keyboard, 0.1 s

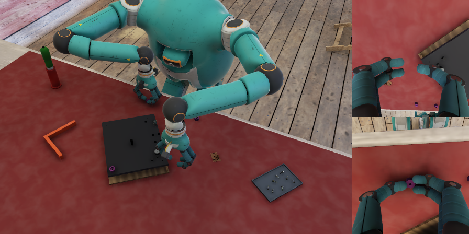R -117 914 1018, 0 100 0, 90 0 -44, 10, tips 0 -15 130, 12 12 131, -12 12 131. L 3 826 624, 0 100 0, -90 0 44, 23, tips 0 21 130, 12 -19 130, -12 -19 131. Base. Camera 918, 0 70 71, 100 -1 0

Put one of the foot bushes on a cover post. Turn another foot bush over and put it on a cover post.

R> x4 L> x1
